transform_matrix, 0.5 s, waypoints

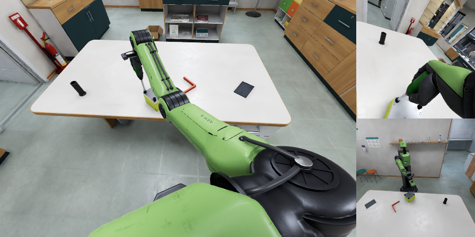R 741 -56 1001, 0 0 -100, 97 22 0, 28, tips 14 24 124, 23 67 126, 5 67 125, -10 43 56. Base. Head -22 56. Camera 117 -27 1435, 52 -21 -83, -38 -93 0
matrix: -0.225 0.974 -0.004 0.741 0.974 0.225 -0.004 -0.056 -0.003 -0.005 -1.000 1.001; gripper: 0.028; thumb: 0.014 0.024 0.124; index: 0.023 0.067 0.126; middle: 0.005 0.067 0.125; ring: -0.010 0.043 0.056
base: 0.000 0.000 0.000
head: -0.385 0.977

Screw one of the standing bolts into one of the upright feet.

matrix: -0.224 0.975 -0.002 0.741 0.975 0.224 -0.006 -0.055 -0.005 -0.004 -1.000 0.998; gripper: 0.013; thumb: 0.017 0.056 0.112; index: 0.021 0.050 0.120; middle: 0.006 0.052 0.119; ring: -0.010 0.042 0.056
head: -0.385 0.975
